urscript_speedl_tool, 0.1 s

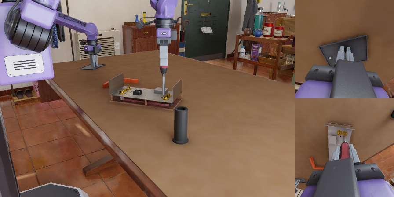R 56 217 973, 0 100 0, -7 0 -100, 28. L -341 377 1631, 2 100 -3, -72 -1 -70, 8. Base. Camera 1155, -1 35 94, 100 2 0

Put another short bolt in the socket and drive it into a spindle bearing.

speedl(in_tool([0.000, 0.000, 0.000, 0.00, 0.00, 0.00]), a=5) # right
rq_move(255) # right
speedl(in_tool([-0.002, -0.002, 0.009, 0.00, 0.00, 0.00]), a=5) # left
rq_move(230) # left
set_base([0.000, 0.000, 0.00])
